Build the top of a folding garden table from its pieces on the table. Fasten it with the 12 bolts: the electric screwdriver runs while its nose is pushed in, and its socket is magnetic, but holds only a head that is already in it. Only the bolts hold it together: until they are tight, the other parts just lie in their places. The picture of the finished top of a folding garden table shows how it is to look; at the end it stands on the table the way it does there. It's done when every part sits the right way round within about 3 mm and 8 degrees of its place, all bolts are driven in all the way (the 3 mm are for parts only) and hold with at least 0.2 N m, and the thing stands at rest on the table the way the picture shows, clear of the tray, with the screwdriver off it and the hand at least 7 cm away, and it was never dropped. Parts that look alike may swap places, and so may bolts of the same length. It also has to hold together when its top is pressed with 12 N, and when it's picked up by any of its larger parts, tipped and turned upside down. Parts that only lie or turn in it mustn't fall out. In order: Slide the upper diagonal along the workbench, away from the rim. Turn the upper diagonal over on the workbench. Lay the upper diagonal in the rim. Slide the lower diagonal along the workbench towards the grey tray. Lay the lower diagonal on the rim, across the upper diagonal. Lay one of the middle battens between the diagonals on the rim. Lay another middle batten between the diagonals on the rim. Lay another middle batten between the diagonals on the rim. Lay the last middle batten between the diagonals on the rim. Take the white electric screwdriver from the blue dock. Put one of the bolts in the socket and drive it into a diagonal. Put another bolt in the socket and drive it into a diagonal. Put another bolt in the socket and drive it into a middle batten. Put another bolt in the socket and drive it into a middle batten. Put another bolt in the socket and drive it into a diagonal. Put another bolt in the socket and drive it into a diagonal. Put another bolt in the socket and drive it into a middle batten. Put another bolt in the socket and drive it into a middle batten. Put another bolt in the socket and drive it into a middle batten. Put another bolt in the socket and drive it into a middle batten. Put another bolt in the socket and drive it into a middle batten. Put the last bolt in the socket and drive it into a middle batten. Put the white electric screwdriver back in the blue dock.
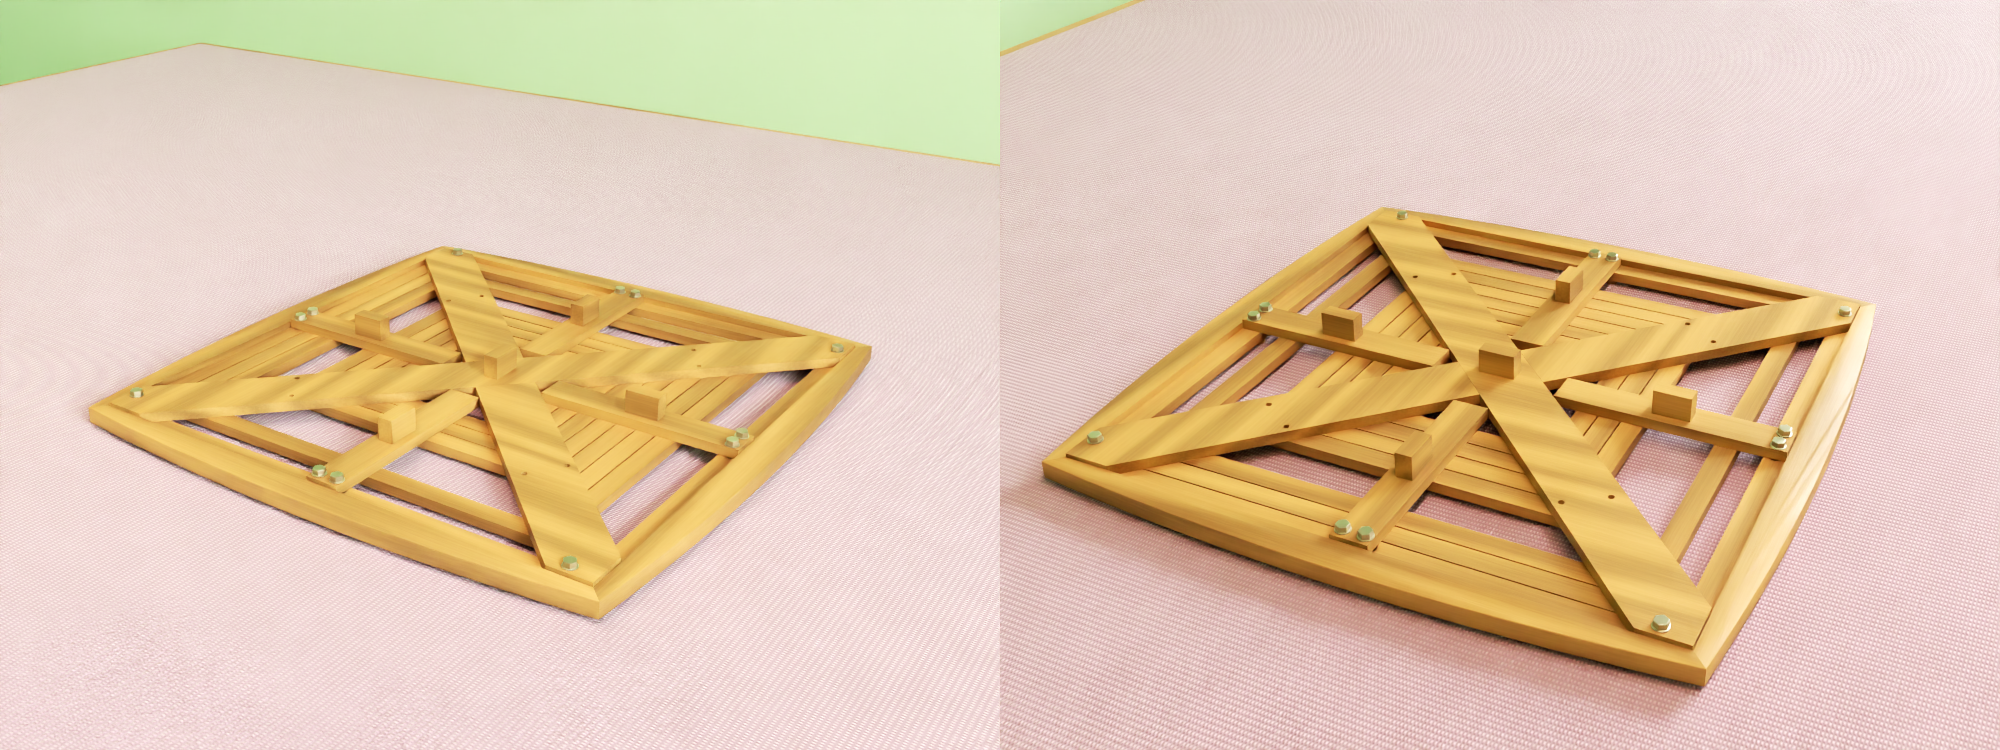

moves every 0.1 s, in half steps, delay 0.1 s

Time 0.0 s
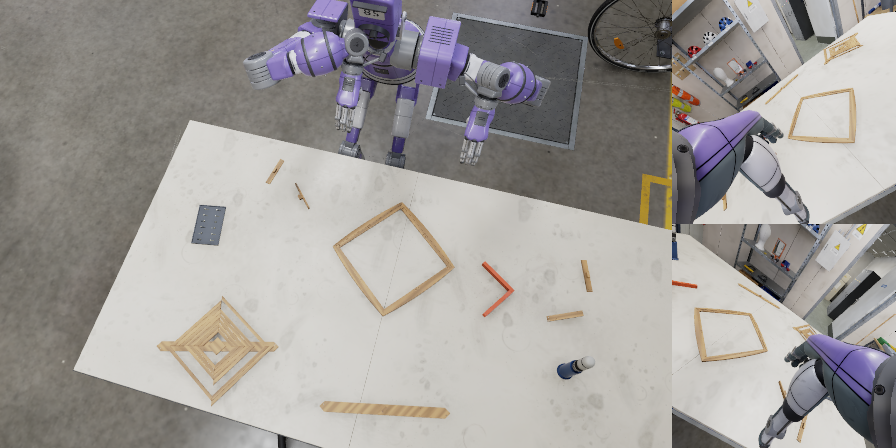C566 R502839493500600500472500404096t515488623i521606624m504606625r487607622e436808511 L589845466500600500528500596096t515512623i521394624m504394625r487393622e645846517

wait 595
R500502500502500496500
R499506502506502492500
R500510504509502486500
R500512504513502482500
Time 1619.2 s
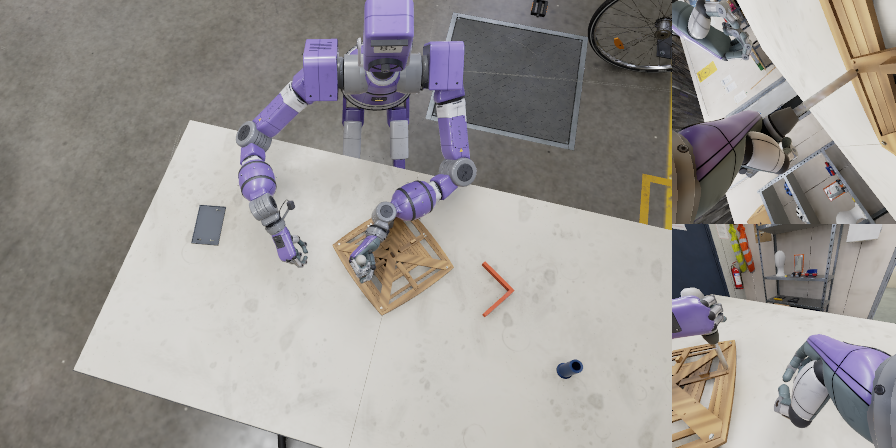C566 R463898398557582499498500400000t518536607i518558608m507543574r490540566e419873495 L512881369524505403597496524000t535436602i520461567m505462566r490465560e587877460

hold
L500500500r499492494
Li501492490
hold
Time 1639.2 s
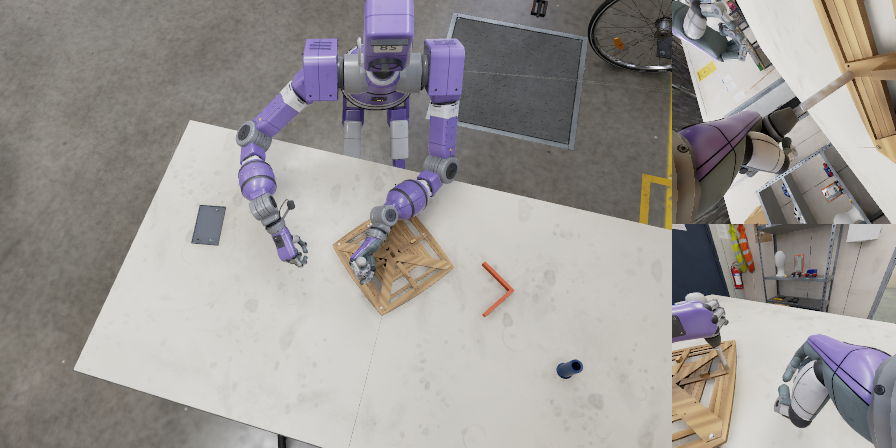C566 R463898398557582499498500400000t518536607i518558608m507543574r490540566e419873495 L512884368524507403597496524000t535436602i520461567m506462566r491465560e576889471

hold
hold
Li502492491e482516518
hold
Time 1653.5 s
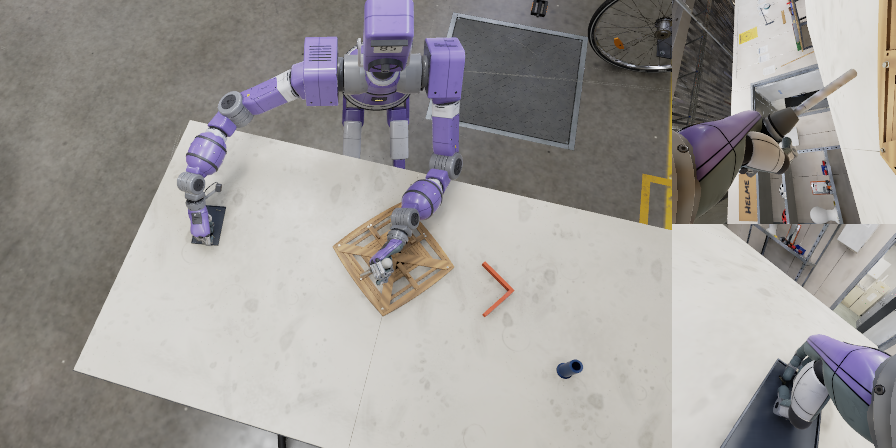C566 R378919426507600500500500400003t518534607i518560608m507543574r490540566e406860515 L526881366518522404591534525000t535436602i520461567m505462566r491465560e581893477

R502500501
hold
Re511524496 Lr499492494
hold
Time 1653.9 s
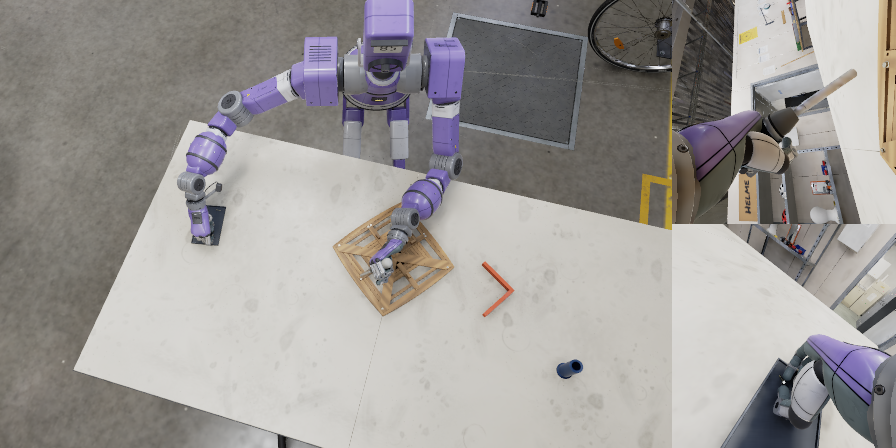C566 R378919426506600500500500400003t518534607i518560608m507543574r490540566e406861515 L526880366518522404591534525000t535436602i520461567m505462566r491465560e581893477

hold
hold
R500496500
R500486500500502500500
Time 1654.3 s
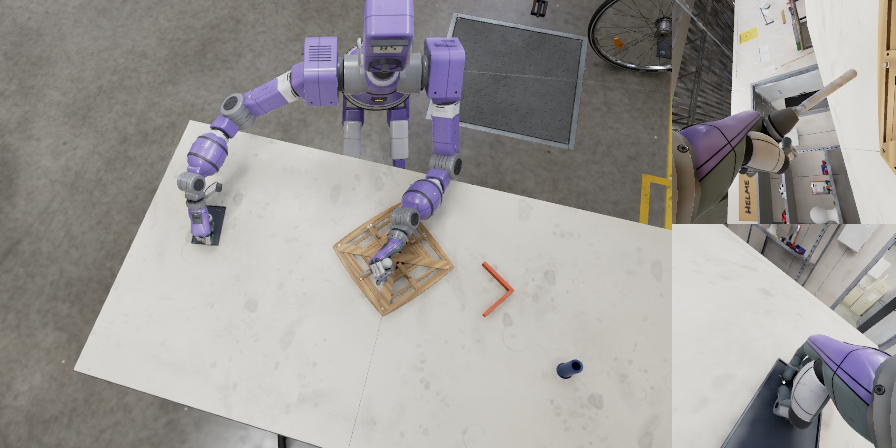C566 R378919426507600500500500400003t518534607i518560608m507543574r490540566e407863515 L526881366518522404591534525000t535436602i520461567m505462566r490465560e581893477

R497480501500508500500
R496484503500518500500
R494492504500528500500
R493496506500534500500
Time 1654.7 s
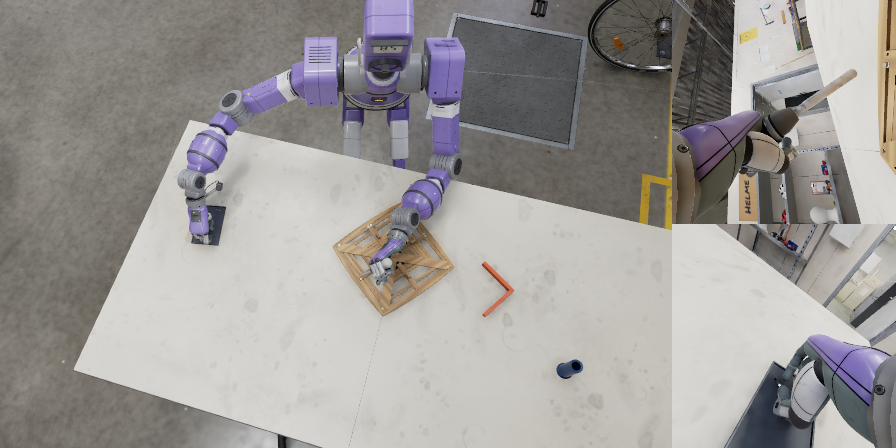C566 R377916427507600499488500401003t518534607i518560608m507543574r490540566e406860518 L526881366518522404591534525000t535436602i520461567m505462566r490465560e581893477

R492496507500536500500
R493496506500538500500
R491494505500538500500
R491496505500538500500
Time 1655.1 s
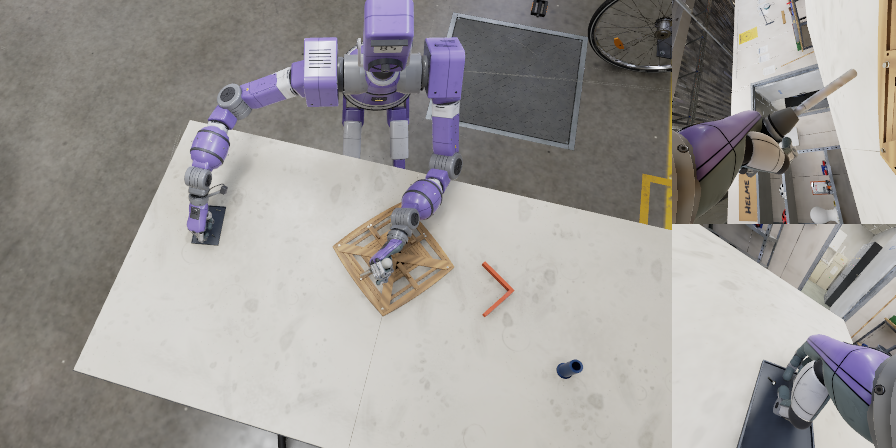C566 R376915428506600497465500406003t518534607i518560608m507543574r490540566e405858521 L526881366518522404591534525000t535436602i520461567m505462566r490465560e581893477

R493496506500538500500 Lm501493493
R493496506500538500500
R494496504498536499500
R494498504500532500500
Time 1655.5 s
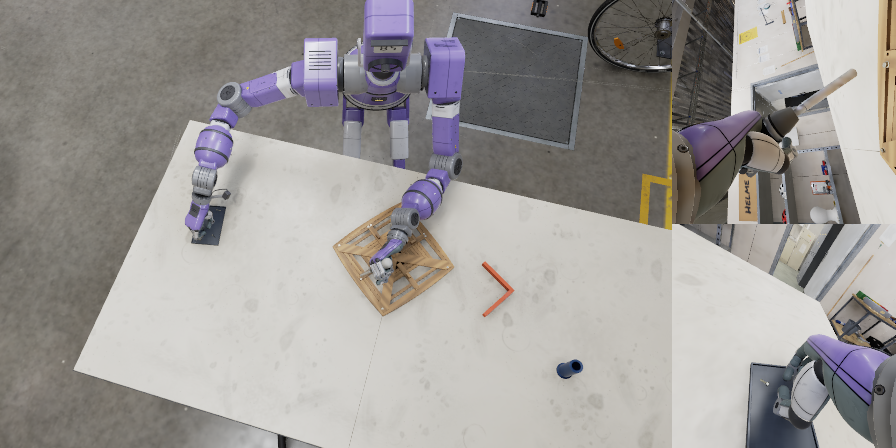C566 R374914429505600495439500421003t518534607i518560608m507543574r490540566e405859523 L526881366518522404591534525000t535436602i520461567m506462566r490465560e581893477

R495498502500524500500
R497498501500512500500 Lm500492493
R500500500
hold
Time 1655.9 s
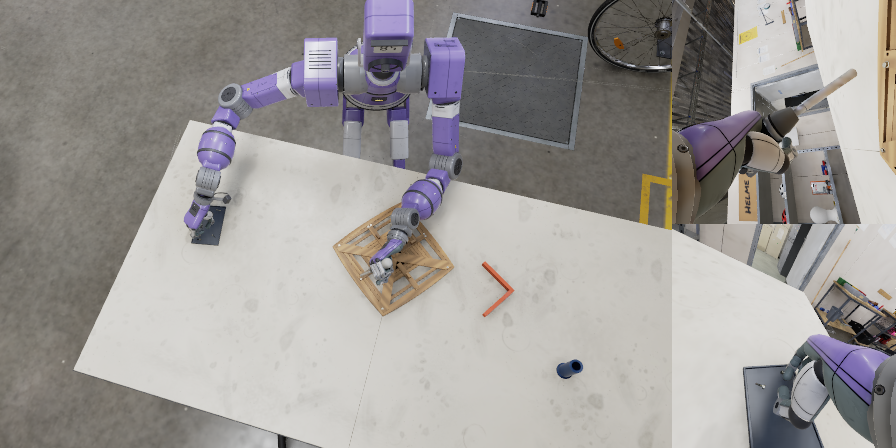C566 R373914429505600495431500428003t518534607i518560608m507543574r490540566e405860522 L526881366518522404591534525000t535436602i520461567m506462566r490465560e581893477

Lm499492494
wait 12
Lm500493493
hold
hold
hold
hold
hold
hold
Lr499493493
hold
hold
hold
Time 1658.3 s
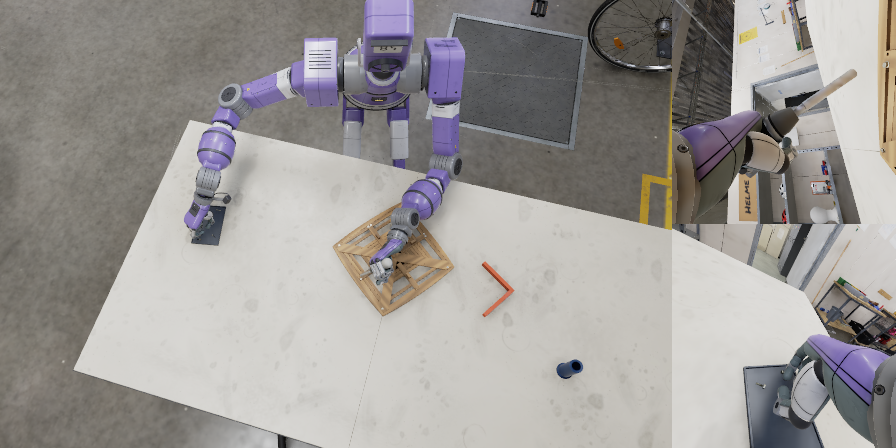C566 R373914429505600495431500428003t518534607i518560608m507543574r490540566e405860522 L526881366518522404591534525000t535436602i520462567m505463566r490465560e581893477

hold
Lr499492494
hold
Lm501492494
hold
hold
Lm500492494
hold
hold
Lr500492494
hold
hold
Lm499492494
hold
hold
hold
hold
hold
hold
Lm500493493
hold
hold
Lr499492494
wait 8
R505502498500496500500t500502499i500499500
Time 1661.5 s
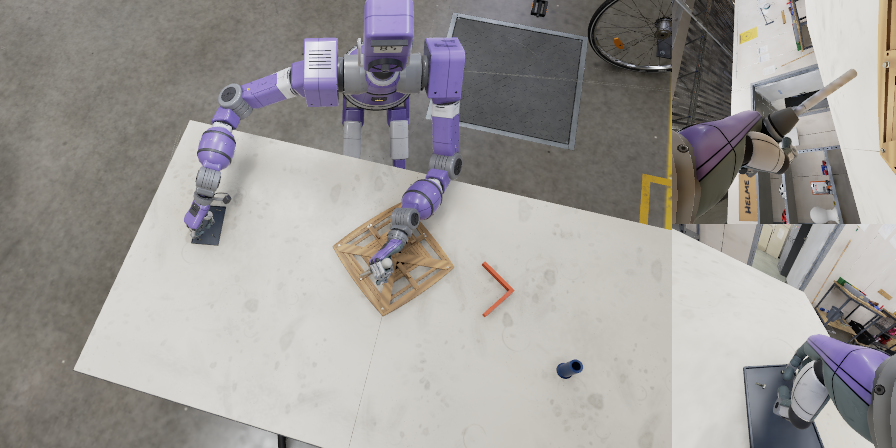C566 R373914429505600495431500428003t518534607i518560608m507543574r490540566e405860522 L526881366518522404591534525000t535436602i520461567m505462566r490465560e581893477

R514504493500490500500t500505498i500497499m500500498r500500498
R520506490500484500500m500500497r500500497
R524508487500480500500m500500497r500500497 Li502492491
R524512487500480500500i500499499m500500497r500500497 Lm501492494
